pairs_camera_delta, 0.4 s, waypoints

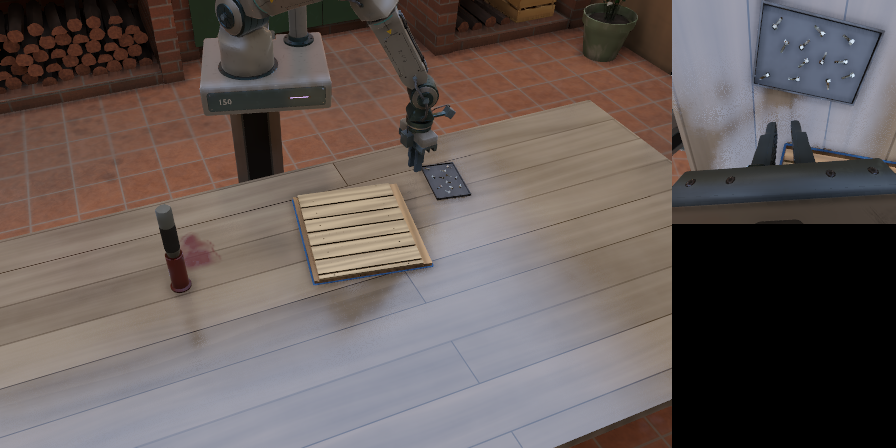R 213 -160 1748, 0 74 67, 47 59 -65, 16. Base. Camera 1097, 0 -75 -66

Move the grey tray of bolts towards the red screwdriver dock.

position x=+19 y=-13 z=-18 rotation rx=+0.1 ry=+17.4 rz=+15.5 grip=+21 | base forward=+0 left=+0 turn_left=+0.0
